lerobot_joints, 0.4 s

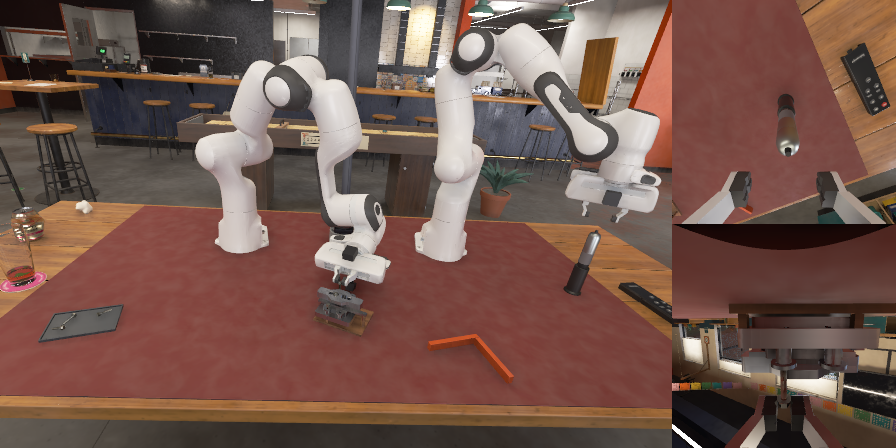R joints 48 34 21 133 -89 88 -15, 384 -25 79, 88 -41 -24, 43 90 0, 11. L joints -52 -18 -6 150 -3 48 94, 273 708 257, -1 0 -100, 50 87 0, 55. Camera 1167 -93 597, -91 5 -41, 3 100 6
{"right_j1.pos": 47.5, "right_j2.pos": 34.2, "right_j3.pos": 21.5, "right_j4.pos": 132.5, "right_j5.pos": -89.0, "right_j6.pos": 88.4, "right_j7.pos": -14.8, "right_grip.pos": 13, "left_j1.pos": -52.2, "left_j2.pos": -18.2, "left_j3.pos": -6.3, "left_j4.pos": 150.2, "left_j5.pos": -3.0, "left_j6.pos": 47.9, "left_j7.pos": 93.9, "left_grip.pos": 68}

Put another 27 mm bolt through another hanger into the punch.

{"right_j1.pos": 47.5, "right_j2.pos": 34.4, "right_j3.pos": 21.3, "right_j4.pos": 132.5, "right_j5.pos": -89.2, "right_j6.pos": 88.4, "right_j7.pos": -14.6, "right_grip.pos": 8, "left_j1.pos": -52.2, "left_j2.pos": -18.2, "left_j3.pos": -6.3, "left_j4.pos": 150.2, "left_j5.pos": -3.0, "left_j6.pos": 47.9, "left_j7.pos": 93.9, "left_grip.pos": 68}
